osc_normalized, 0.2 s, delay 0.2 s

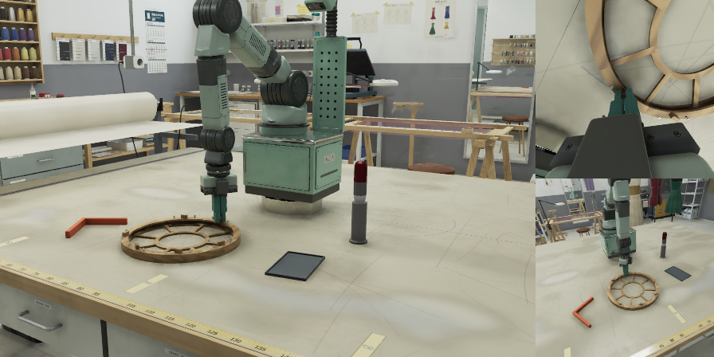R 305 -61 35, -1 0 -100, 79 -61 -1, 7. Camera 1460 827 465, -83 -52 -22, -53 85 0

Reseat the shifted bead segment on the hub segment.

[0.000, 0.000, 0.000, 0.000, 0.000, 0.000, 1.00]
